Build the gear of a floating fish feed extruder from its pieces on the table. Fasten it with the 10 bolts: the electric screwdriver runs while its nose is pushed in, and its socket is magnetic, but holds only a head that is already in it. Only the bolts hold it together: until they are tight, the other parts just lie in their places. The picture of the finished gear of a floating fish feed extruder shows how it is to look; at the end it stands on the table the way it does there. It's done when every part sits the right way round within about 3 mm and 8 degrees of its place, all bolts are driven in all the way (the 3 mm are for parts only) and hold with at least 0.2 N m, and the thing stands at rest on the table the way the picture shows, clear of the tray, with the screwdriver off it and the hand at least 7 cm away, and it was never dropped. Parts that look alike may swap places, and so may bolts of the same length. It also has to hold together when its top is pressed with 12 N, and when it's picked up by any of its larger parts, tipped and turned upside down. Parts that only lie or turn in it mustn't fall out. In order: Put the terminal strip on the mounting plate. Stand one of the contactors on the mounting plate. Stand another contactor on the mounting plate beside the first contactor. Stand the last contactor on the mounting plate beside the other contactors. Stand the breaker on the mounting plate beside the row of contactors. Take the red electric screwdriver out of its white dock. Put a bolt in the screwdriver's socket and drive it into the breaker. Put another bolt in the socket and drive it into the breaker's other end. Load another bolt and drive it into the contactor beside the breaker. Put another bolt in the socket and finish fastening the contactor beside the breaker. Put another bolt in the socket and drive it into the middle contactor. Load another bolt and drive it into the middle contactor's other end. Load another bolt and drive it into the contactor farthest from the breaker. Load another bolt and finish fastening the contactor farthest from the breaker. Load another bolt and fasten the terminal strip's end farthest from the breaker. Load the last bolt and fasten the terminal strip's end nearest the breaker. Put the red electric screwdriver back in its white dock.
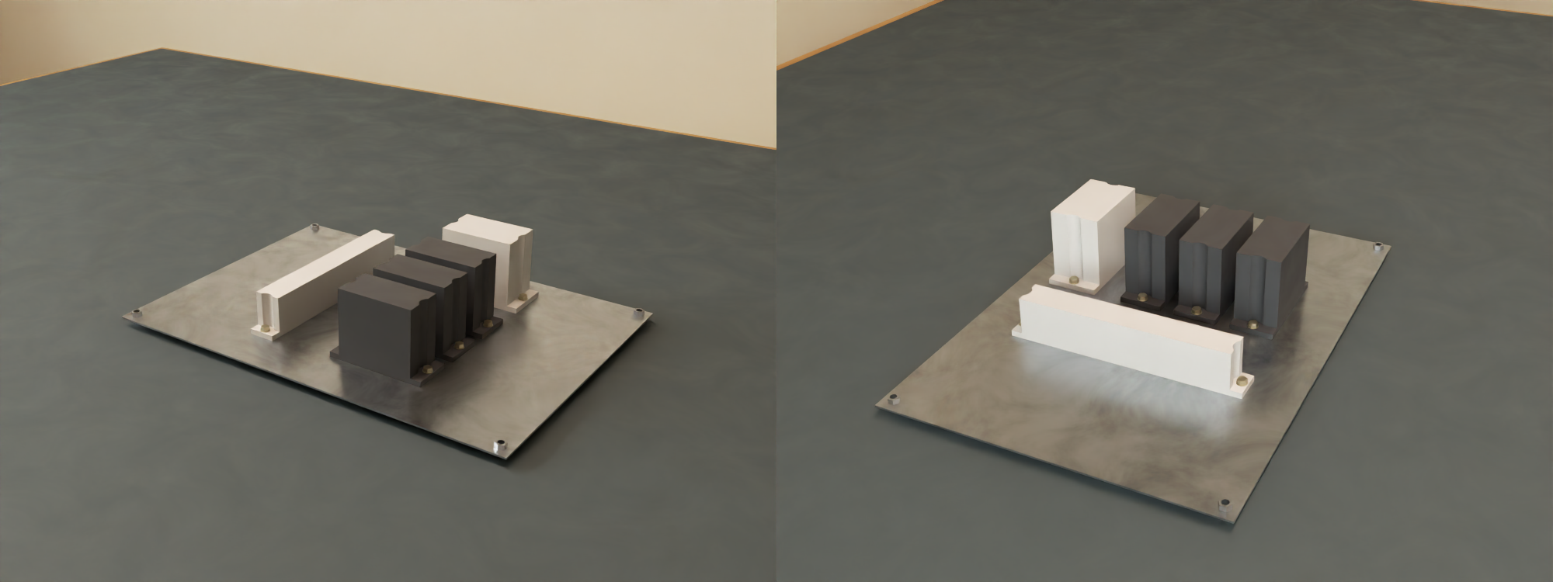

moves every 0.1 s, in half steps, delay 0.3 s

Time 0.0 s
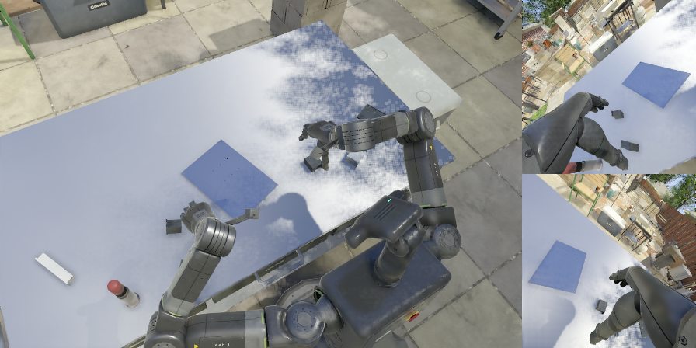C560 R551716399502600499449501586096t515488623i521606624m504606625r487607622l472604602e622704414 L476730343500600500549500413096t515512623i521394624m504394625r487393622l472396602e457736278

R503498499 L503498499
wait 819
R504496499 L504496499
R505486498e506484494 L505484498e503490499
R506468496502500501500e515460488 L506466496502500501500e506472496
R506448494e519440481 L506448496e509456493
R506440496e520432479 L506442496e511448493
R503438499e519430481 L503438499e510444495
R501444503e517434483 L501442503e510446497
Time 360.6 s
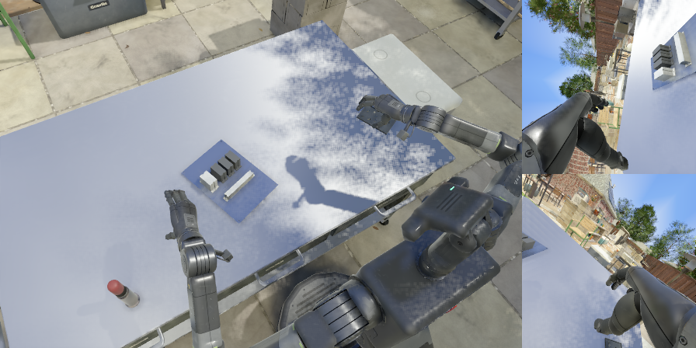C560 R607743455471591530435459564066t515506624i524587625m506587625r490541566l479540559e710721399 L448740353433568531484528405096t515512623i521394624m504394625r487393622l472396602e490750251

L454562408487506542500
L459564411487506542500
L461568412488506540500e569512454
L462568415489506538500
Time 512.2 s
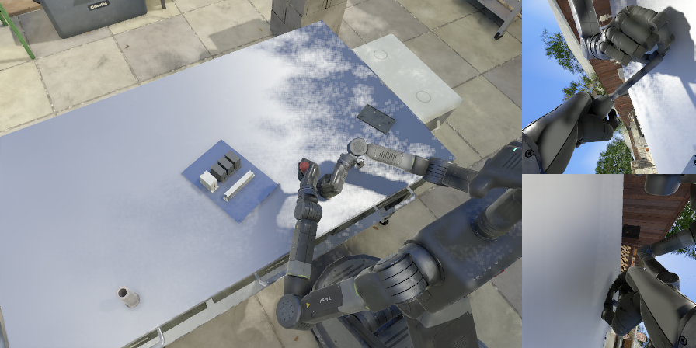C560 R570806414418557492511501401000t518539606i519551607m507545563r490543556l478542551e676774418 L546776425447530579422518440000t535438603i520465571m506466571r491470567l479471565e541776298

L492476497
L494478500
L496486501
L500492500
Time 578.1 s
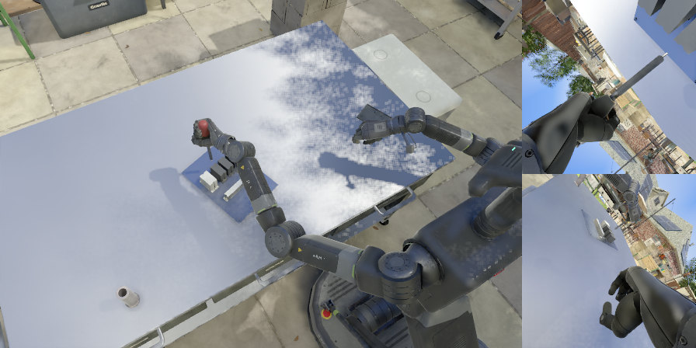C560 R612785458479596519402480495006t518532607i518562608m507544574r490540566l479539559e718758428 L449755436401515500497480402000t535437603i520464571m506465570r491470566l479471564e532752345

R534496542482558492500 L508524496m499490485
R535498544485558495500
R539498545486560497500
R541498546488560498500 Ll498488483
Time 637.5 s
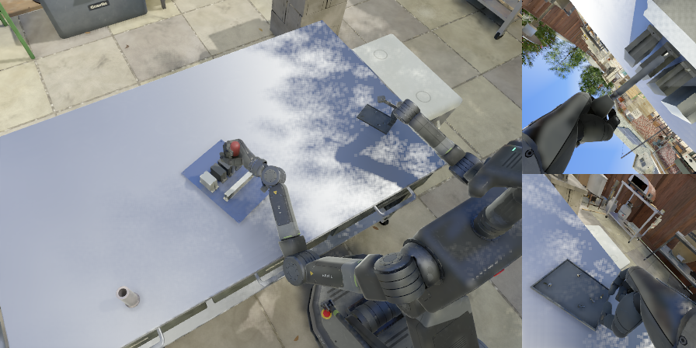C560 R653796494494600506553498585006t518532607i518562608m507543574r490540566l478539560e702772421 L475764425400502500500491400000t535437603i520464571m506465570r491470565l479471564e547777331

hold
hold
Lr499488491
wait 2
Ll500488483
Lm500489486
Li500493485
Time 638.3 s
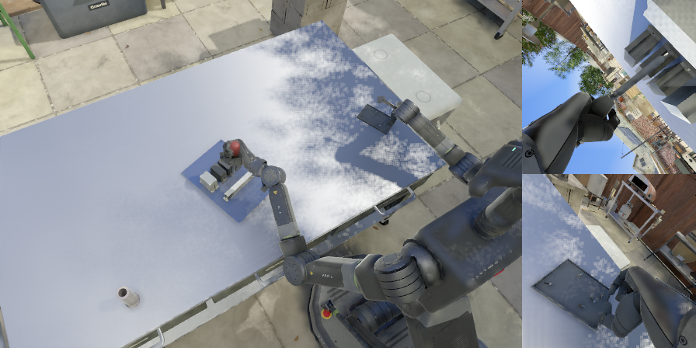C560 R653796494495600506552497585006t518532607i518562608m507543574r490540566l478539560e702772421 L475764425400502500500491400000t535437603i520464571m505465570r491470565l479471564e547777331

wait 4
Ll499488483
hold
Li501493484
hold
hold
Lr499489490
hold
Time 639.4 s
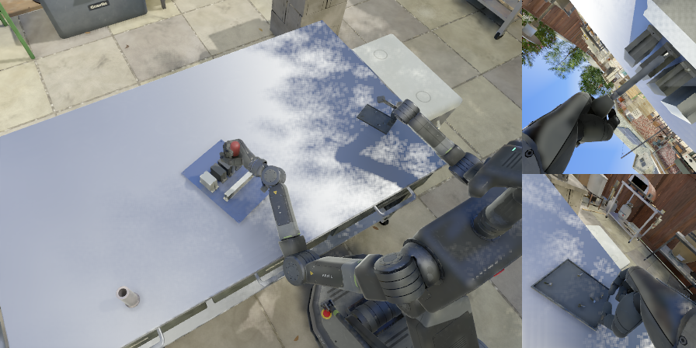C560 R653796494495600506552497585006t518532607i518562608m507543574r490540566l478539560e702772421 L475764425400502500500491400000t535437603i519464571m505465570r491470565l479471564e547777331

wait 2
Lm501490486
hold
Ll498489483
Li502493485
hold
Lm500489486
Ll499488483
Li501493485
hold
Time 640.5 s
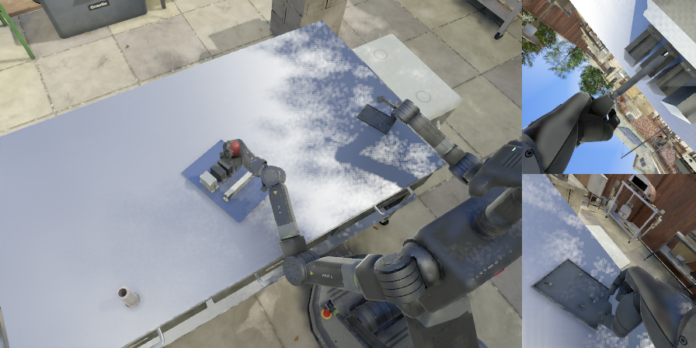C560 R653796494495600506552497585006t518532607i518562608m507543574r490540566l478539560e702772421 L475764425400502500500491400000t535437603i520464571m506465570r491470565l478471564e547777331

Lm499490486r498488491l499488483
hold
hold
hold
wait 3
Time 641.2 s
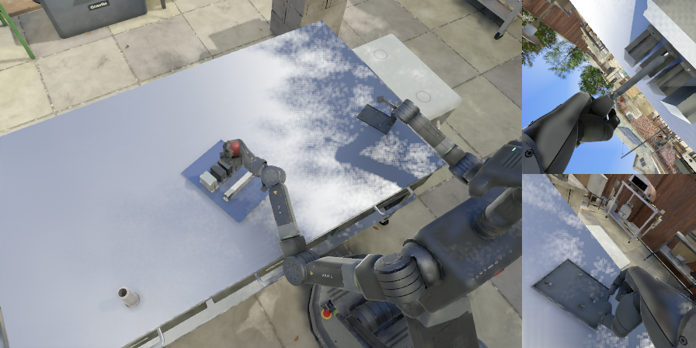C560 R653796494495600506552497585006t518532607i518562608m507543574r490540566l478539560e702772421 L475764425400502500500491400000t535437603i520464571m505465570r491470565l479471564e547777331

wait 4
Li501493485l500488483
L500498500
L497502501
L497504503r499489490
L494504504m500489486
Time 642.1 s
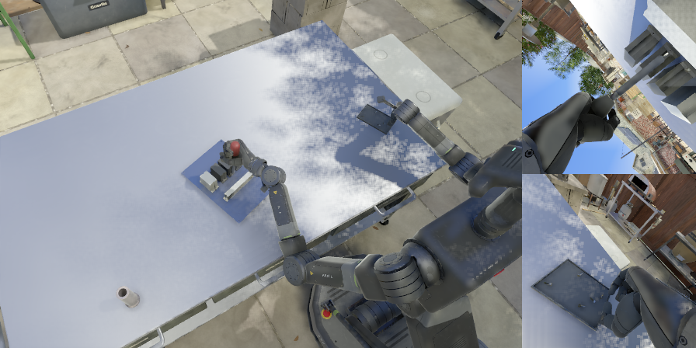C560 R653796494495600506552497585006t518532607i518562608m507543574r490540566l478539560e702772421 L475764425400502500500491400000t535437603i520464571m505465570r491470565l479471564e547777331

L497504503
L497504501
Ll499488483
L501500498
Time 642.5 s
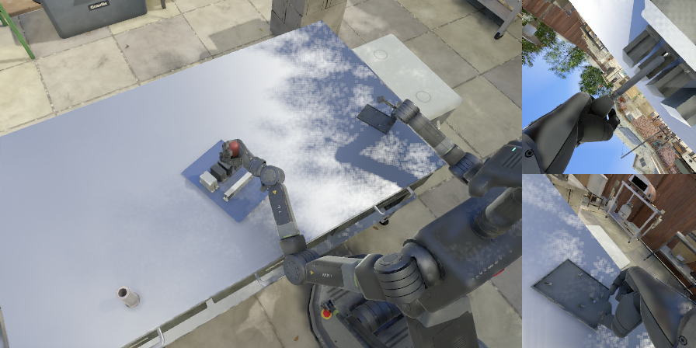C560 R653796494495600506552497585006t518532607i518562608m507543574r490540566l478539560e702772421 L474765426400502500500491400000t535437603i520464571m505465570r491470565l479471564e547777332

hold
L503500497
hold
L502500501
hold
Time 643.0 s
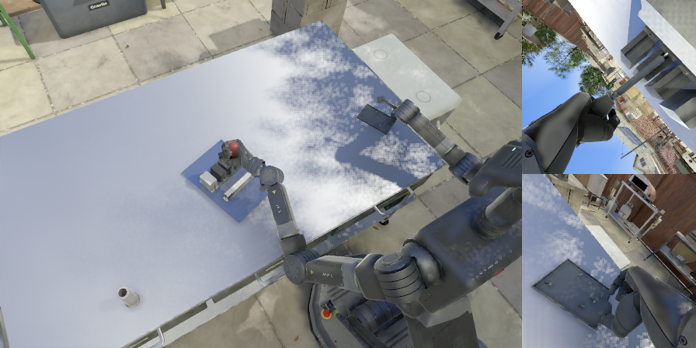C560 R653796494495600506552497585006t518532607i518562608m507543574r490540566l478539560e702772421 L473766426400502500500491400000t535437603i520464571m505465570r491470565l479471564e547777332

L497494501i500493485
hold
L498496495
L502498494
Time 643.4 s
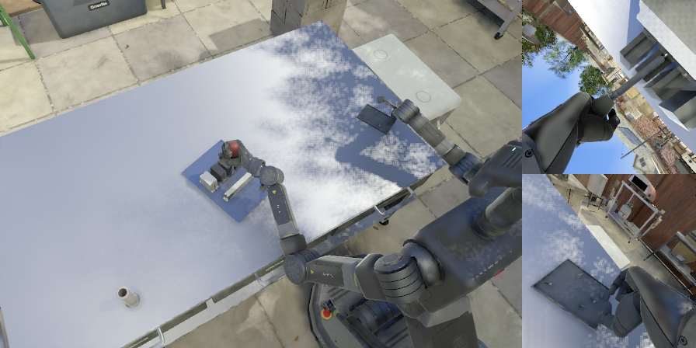C560 R653796494495600506552497585006t518532607i518562608m507543574r490540566l478539560e702772421 L473767427400502500500491400000t535437603i520464571m505465570r491470565l479471564e548777332

L505498493
L505496498i501493485
L504496501l498489483
L502496505
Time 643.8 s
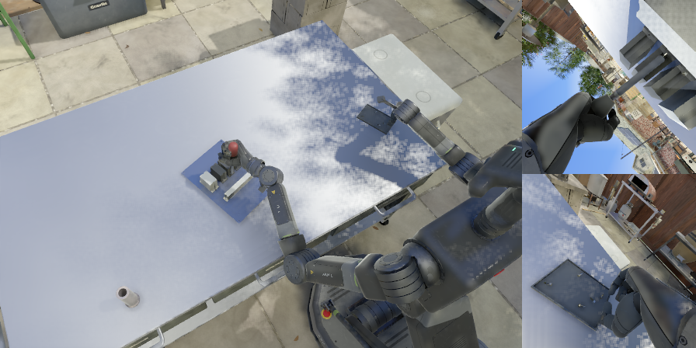C560 R653796494495600506552497585006t518532607i518562608m507543574r490540566l478539560e702772421 L473767426400503500500491400000t535437603i519464571m505465570r491470565l479471564e547777332

L499496504r498488491
L496496501m501489486
L495498496
L496498492l500488484
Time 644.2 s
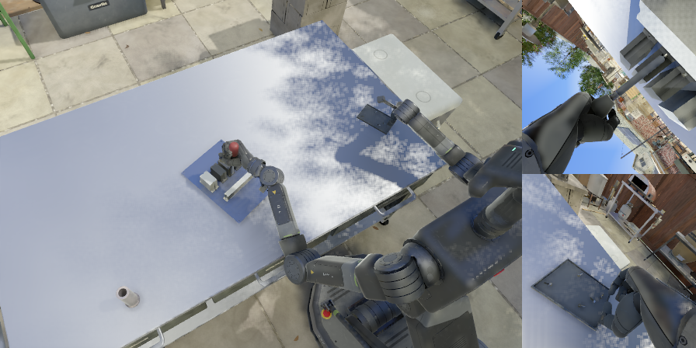C560 R653796494495600506552497585006t518532607i518562608m507543574r490540566l478539560e702772421 L474767426400502499500491400000t535437603i519464571m505465570r491470565l478471564e548777332

L501498492
hold
L505498498m500490486
Lr499489491
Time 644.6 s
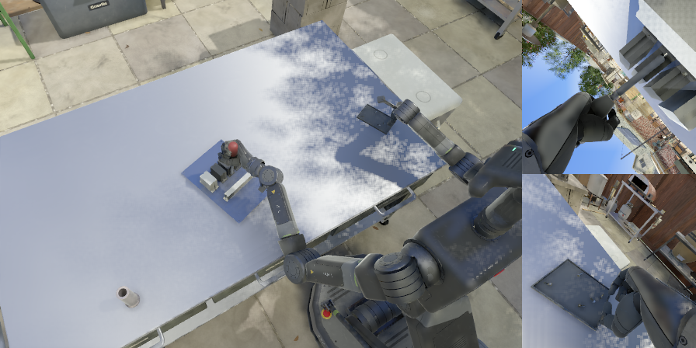C560 R653796494495600506552497585006t518532607i518562608m507543574r490540566l478539560e702772421 L473767426400503500500490400000t535437603i520464571m506465570r491470565l478471564e547777332

L504496501
hold
Li502493485r499489490l499489483
hold
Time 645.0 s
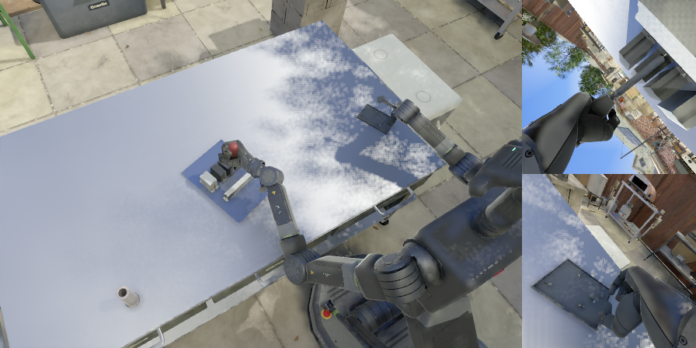C560 R653796494495600506552497585006t518532607i518562608m507543574r490540566l478539560e702772421 L473767426400503500500491400000t535437603i520464571m506465570r491470565l479471564e548777332

Lm499490486
hold
L501500498
L501506498
L501510498
L499510497i501493485
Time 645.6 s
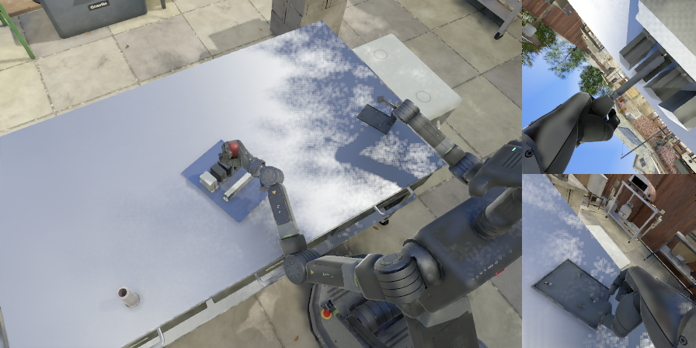C560 R653796494495600506552497585006t518532607i518562608m507543574r490540566l478539560e702772421 L473767426400502500500491400000t535437603i520464571m505465570r491470565l478471564e548777332

L498512499
L498512499
hold
hold
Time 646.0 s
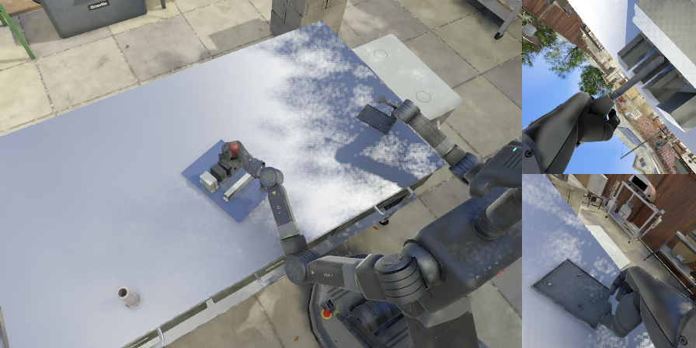C560 R654796494494600506552497585006t518532607i518562608m507543574r490540566l478539560e702772421 L473768426400503500500491400000t535437603i520464571m505465570r491470565l478471564e548778332

L499508497m500489486
hold
L501508498
L501508498
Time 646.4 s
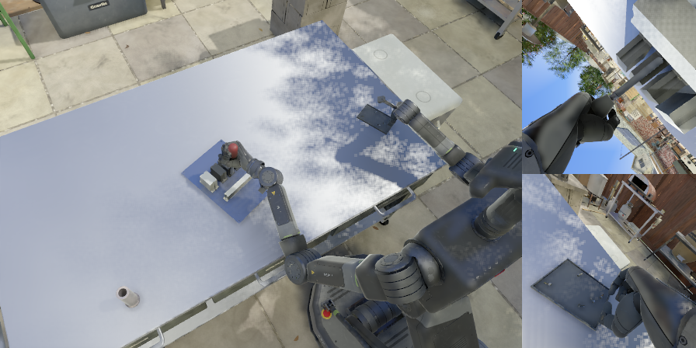C560 R653796494494600506552497585006t518532607i518562608m507543574r490540566l478539560e701772421 L473769426400503500500491400000t535437603i520464571m505465570r491470565l478471564e548777332

hold
hold
L501508498m501490486
hold
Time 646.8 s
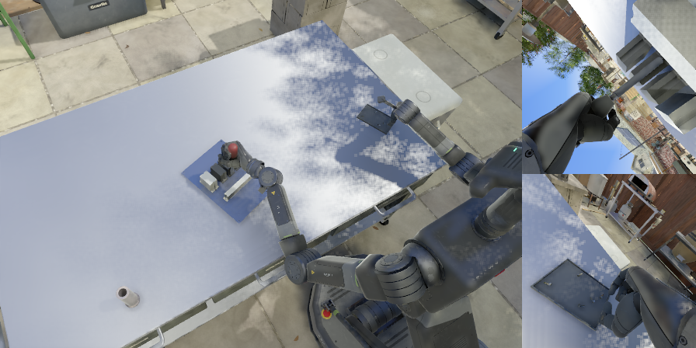C560 R653796494494600506552497585006t518532607i518562608m507543574r490540566l478539560e701772421 L473769426400504500500491400000t535437603i520464571m505465570r491470565l478471564e548777332

L501510498
hold
hold
Lr498488491
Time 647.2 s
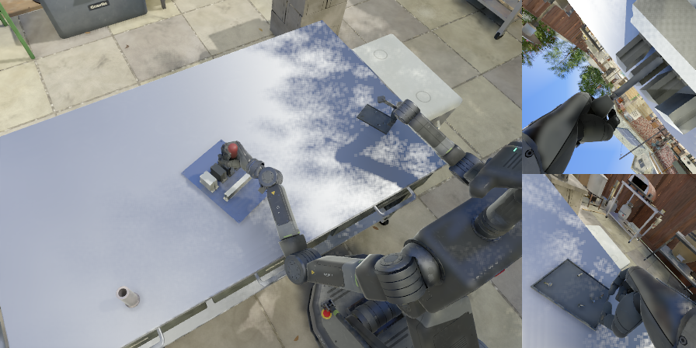C560 R653796494494600506552497585006t518532607i518562608m507543574r490540566l478539560e701772421 L473769426400504500500491400000t535437603i520464571m506465570r491470565l478471564e548777332

Ll500488482
hold
Lm500490486
L501510498
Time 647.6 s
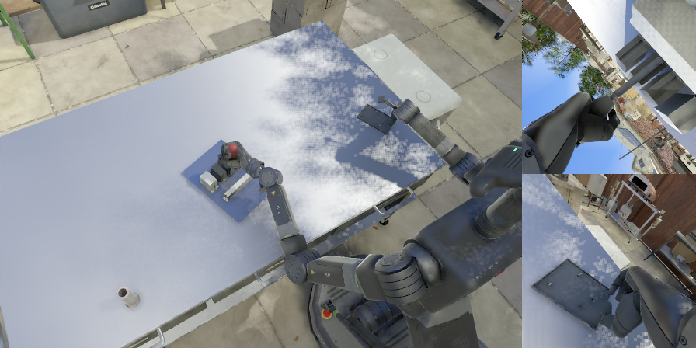C560 R653796494494600506552497585006t518532607i518562608m507543574r490540566l478539560e701772421 L473769426400504500500491400000t535437603i520464571m506465570r491470565l478471564e548777332

hold
Lr499488491
hold
hold
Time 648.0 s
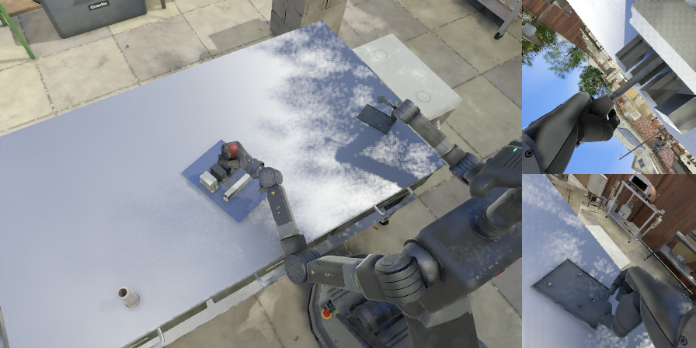C560 R654796494494600506552497585006t518532607i518562608m507543574r490540566l478539560e701772421 L473770426400504500500491400000t535437603i520464571m506465570r491470565l479471564e548777332

hold
hold
L501510498i501493485m499489486
hold
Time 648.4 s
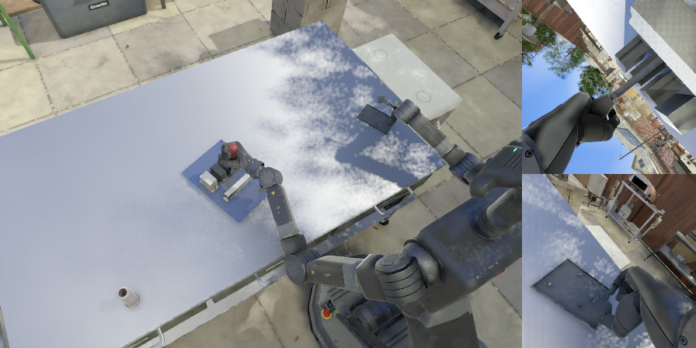C560 R654796494494600506552497585006t518532607i518562608m507543574r490540566l478539560e701772421 L473770426400504500500491400000t535437603i520464571m506465570r491470565l479471564e548778332

hold
hold
Lr499489490
hold
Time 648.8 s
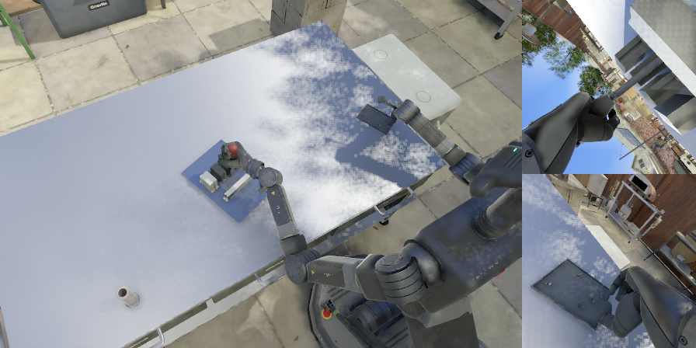C560 R654796494494600506552497585006t518532607i518562608m507543574r490540566l478539560e701772421 L473770426400504500500491400000t535437603i520464571m505465570r491470565l479471564e548778332

L501510498l499489483
Lm500489486
hold
hold
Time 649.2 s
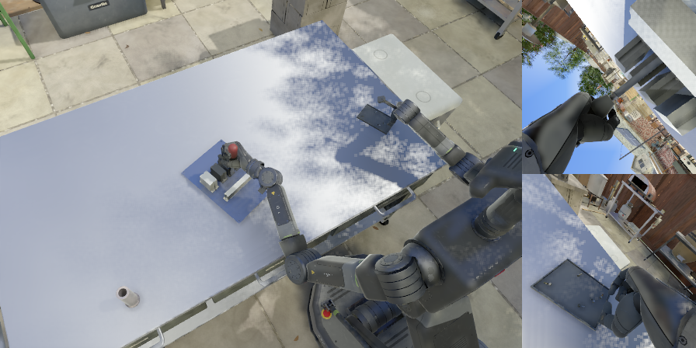C560 R654796494494600506552497585006t518532607i518562608m507543574r490540566l478539560e701772421 L473770426400504500500491400000t535437603i520464571m505465570r491470565l479471564e548778332

hold
hold
L501510498
hold
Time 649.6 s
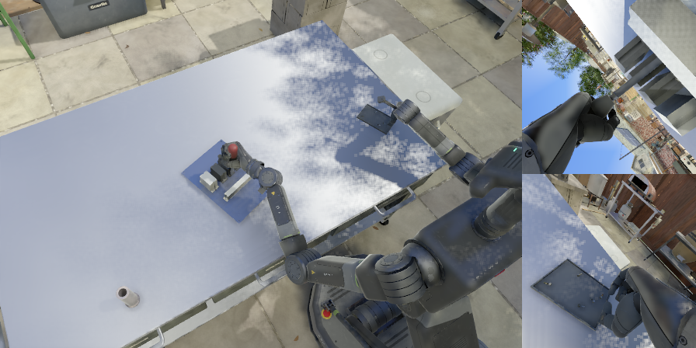C560 R654796494494600506552497585006t518532607i518562608m507543574r490540566l478539560e701772421 L473770426400504500500491400000t535437603i520464571m505465570r491470565l478471564e548778332

Lm501489487r499488491
hold
hold
hold
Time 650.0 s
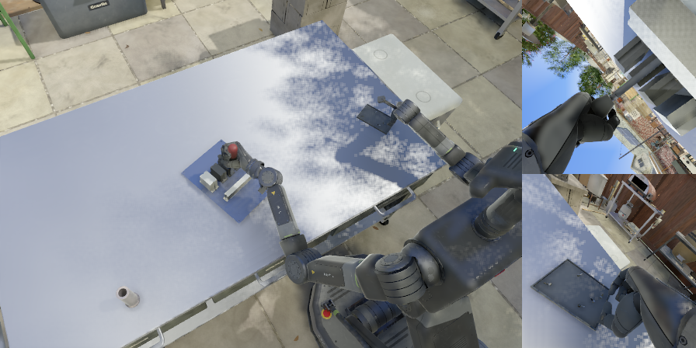C560 R654796494494600506552497585006t518532607i518562608m507543574r490540566l478539560e701772421 L473770426400504499500491400000t535437603i520464571m505466570r491470565l478471564e548778332

hold
hold
Lm500490486
hold
hold
Le528516510
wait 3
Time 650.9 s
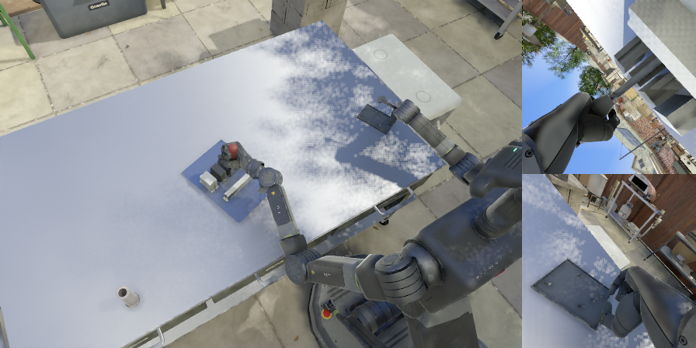C560 R654796494494600506552497585006t518532607i518562608m507543574r490540566l478539560e701772421 L473770426400504500500491400000t535437603i520464571m506465570r491470565l478471564e548778332

hold
hold
Lm499490486
hold
hold
Lr498489491
hold
hold
Lm500490486
Ll500488482
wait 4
Lm501490486
Lr499488491
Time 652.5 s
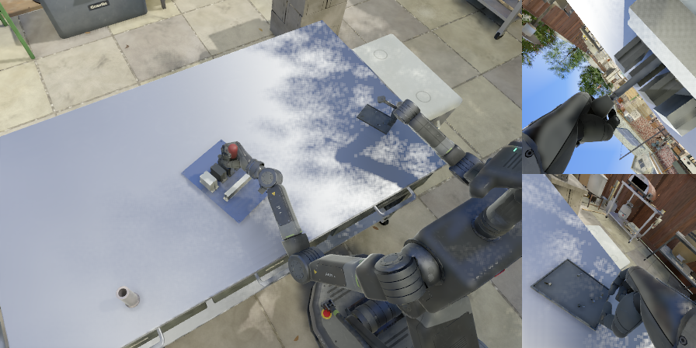C560 R654796494494600506552497585006t518532607i518562608m507543574r490540566l478539560e701772421 L473770426400504500500491400000t535437603i520464571m505465570r491470565l479471564e551779334

hold
hold
hold
hold
hold
Lm500490486
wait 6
Ll499489483
Lr499489490
hold
Lm499490486
hold
hold
hold
hold
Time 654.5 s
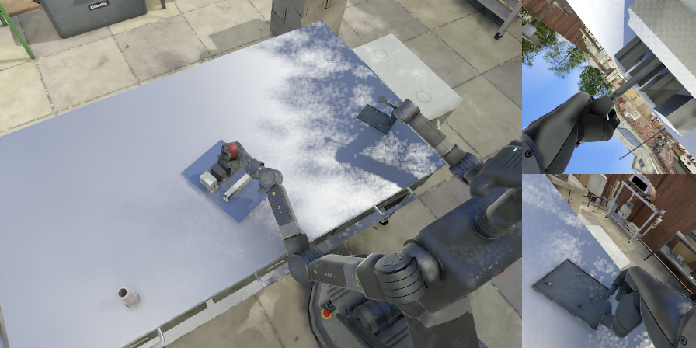C560 R654796494494600506552497585006t518532607i518562608m507543574r490540566l478539560e701772421 L473770426400504500500491400000t535437603i520464571m505465570r491470565l478471564e551779334

Lm500490486
hold
hold
hold
hold
hold
Lr499488491
hold
Lm501490486
hold
hold
hold
hold
hold
Lm500490486
hold
hold
hold
hold
Ll500488482
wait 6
Lm499490486r498489490
hold
R494510504 L503498497500500500500
R488524509 L503482497
R483536511500498500500 L506466496500500500500m500490486
R483540511 L509448493l499488483
